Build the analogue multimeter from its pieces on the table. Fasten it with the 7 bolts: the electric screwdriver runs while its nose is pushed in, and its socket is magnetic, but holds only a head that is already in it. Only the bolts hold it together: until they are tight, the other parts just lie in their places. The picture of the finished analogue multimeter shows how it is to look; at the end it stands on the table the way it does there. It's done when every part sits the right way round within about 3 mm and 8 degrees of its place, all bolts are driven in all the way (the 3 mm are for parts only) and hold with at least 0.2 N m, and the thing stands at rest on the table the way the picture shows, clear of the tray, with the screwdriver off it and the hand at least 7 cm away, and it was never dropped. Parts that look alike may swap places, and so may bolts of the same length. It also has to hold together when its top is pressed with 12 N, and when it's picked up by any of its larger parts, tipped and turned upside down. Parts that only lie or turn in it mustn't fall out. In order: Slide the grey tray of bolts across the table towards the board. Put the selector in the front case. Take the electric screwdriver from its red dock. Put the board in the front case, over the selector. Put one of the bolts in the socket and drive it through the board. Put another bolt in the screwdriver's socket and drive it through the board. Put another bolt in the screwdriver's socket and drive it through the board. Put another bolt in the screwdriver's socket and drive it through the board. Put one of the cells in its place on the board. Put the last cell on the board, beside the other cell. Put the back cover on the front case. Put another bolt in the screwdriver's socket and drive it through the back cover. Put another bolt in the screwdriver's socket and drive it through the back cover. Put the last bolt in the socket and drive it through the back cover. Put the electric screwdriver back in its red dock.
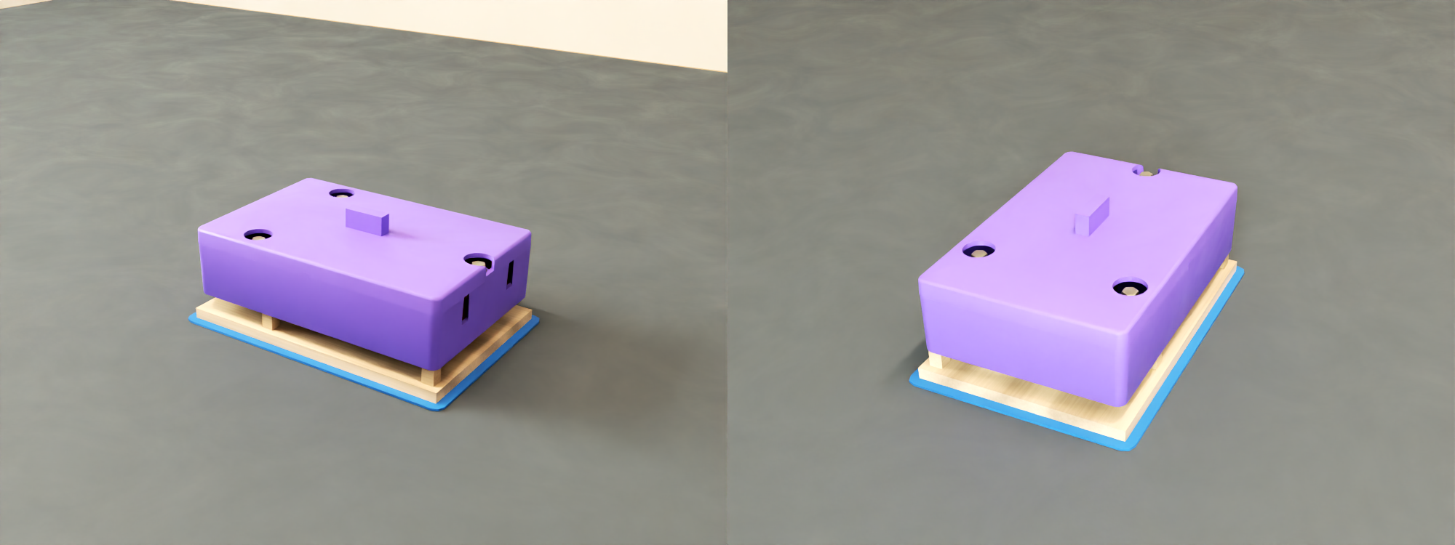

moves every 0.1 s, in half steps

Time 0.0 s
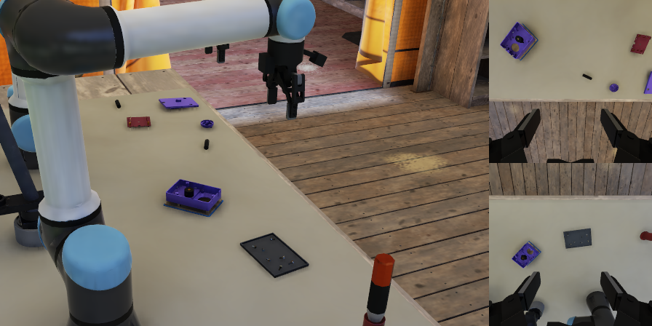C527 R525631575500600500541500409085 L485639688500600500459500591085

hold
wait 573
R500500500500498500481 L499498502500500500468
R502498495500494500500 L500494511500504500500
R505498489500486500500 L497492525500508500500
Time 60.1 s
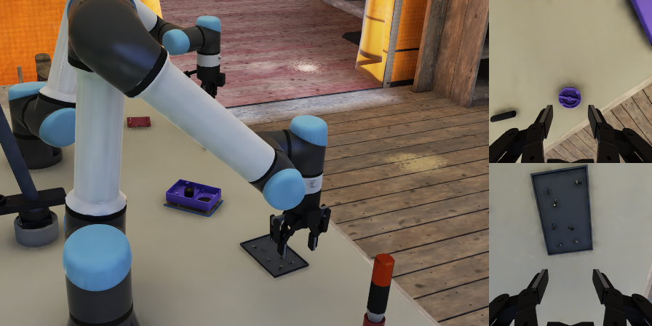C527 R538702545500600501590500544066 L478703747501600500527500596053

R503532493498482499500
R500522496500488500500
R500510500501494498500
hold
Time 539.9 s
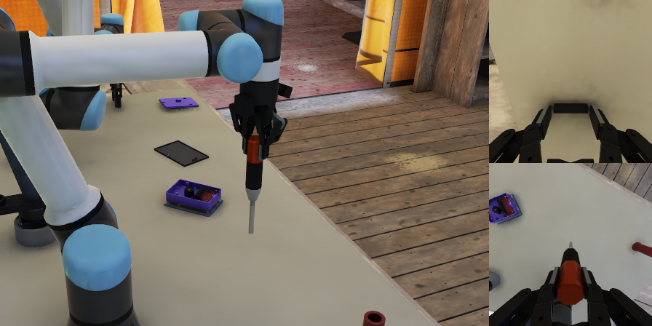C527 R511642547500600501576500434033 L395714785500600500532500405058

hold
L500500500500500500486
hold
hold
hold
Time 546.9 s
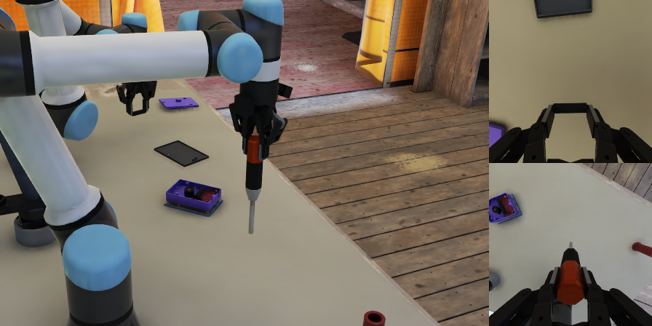C527 R511642547500600500576500434033 L423699732500600501420500440049

L531496441498538499500
L532496444498538499500
L532498442498536499500
L531498441498536499500
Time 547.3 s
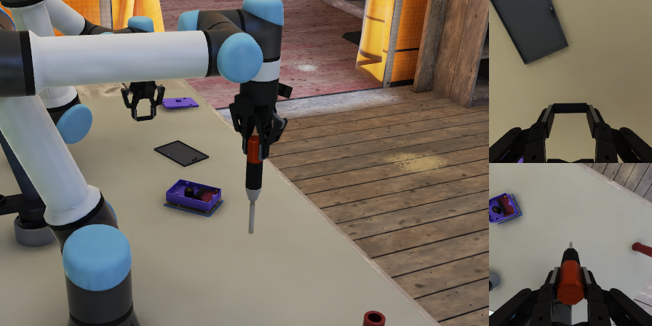C527 R511642547500600500576500434033 L430699719500600500406500465049

L530498443500536500500
L532496442498538499500
L534496443498538499500
L532498444498538499500
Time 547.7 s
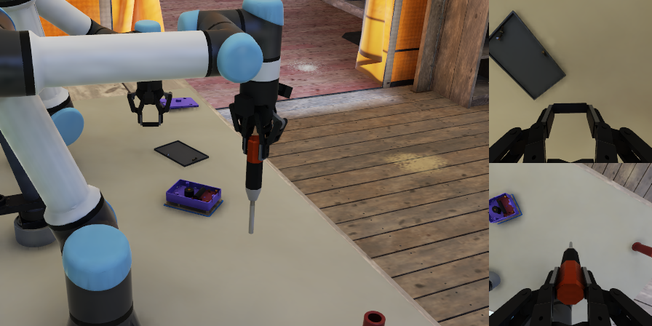C527 R511642547500600500576500434033 L437698706500600501400500493049

L531498441498538499500
L533498440498538499500
L532498442498538499500
L532500444498538499500
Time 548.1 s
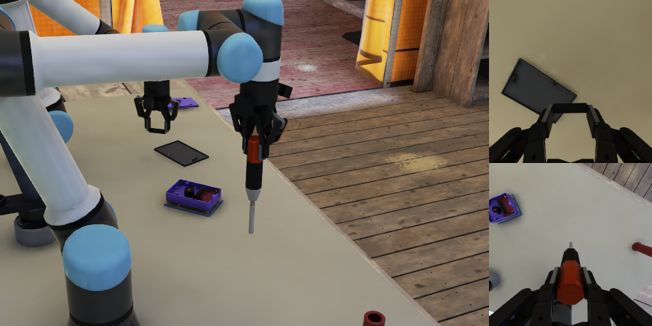C527 R511642547500600500576500434033 L444697694500600500402500522049

L529500445498536499500
L530498443498536499500
L531496440498538499500
L531498440498536499500
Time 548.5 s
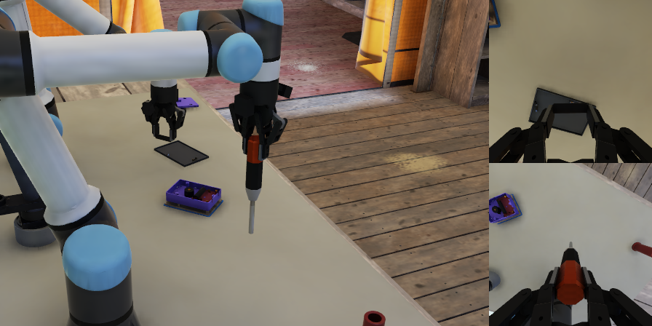C527 R511642547500600500576500434033 L450697681500600500412500548049

L532500438498538499500
L531502441498538499500
L530500443499536497500
L530498443499536497500
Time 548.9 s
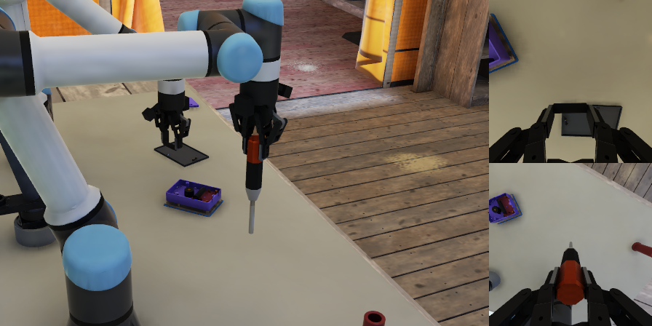C527 R511642547500600500576500434033 L457697668500600500429500571049

L531496441500538500500
L531496440500538500500
L531496440498538499500
L530498439498538499500
